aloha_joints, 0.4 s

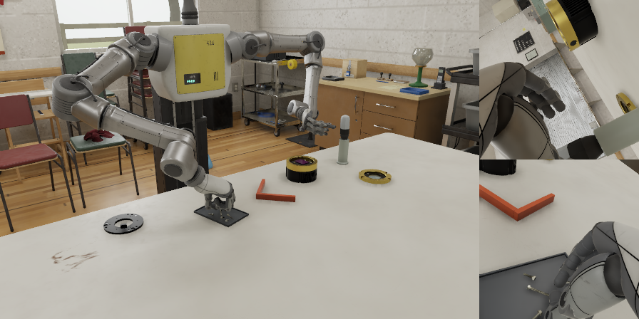R joints 53 61 -76 103 100 -35 -17, 558 -198 31, -26 16 -95, 52 86 0, 0, tips 18 39 122, 19 61 124, 7 47 81, -11 44 72. L joints -3 92 -67 116 -96 -61 76, 398 432 135, 93 35 -13, -36 93 -3, 61, tips 12 -12 134, 25 -89 135, 7 -89 135, -11 -90 131. Torso joints 736. Base. Camera 1480 -739 583, -78 52 -35, 56 83 -2
[-0.051, 1.611, -1.164, 2.020, -1.677, -1.057, 1.334, 0.59, 0.012, -0.012, 0.134, 0.025, -0.089, 0.135, 0.007, -0.089, 0.135, -0.011, -0.090, 0.131, 0.917, 1.073, -1.329, 1.804, 1.749, -0.609, -0.292, 0.00, 0.018, 0.039, 0.122, 0.019, 0.061, 0.124, 0.007, 0.047, 0.081, -0.011, 0.044, 0.072, 0.736, 0.000, 0.000, 0.000]

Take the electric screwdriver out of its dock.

[-0.049, 1.628, -1.164, 2.012, -1.692, -1.047, 1.335, 0.59, 0.012, -0.012, 0.134, 0.025, -0.089, 0.135, 0.007, -0.089, 0.135, -0.011, -0.090, 0.131, 0.918, 1.073, -1.329, 1.804, 1.749, -0.609, -0.292, 0.00, 0.018, 0.039, 0.123, 0.019, 0.062, 0.124, 0.007, 0.047, 0.081, -0.011, 0.043, 0.072, 0.736, 0.000, 0.000, 0.000]
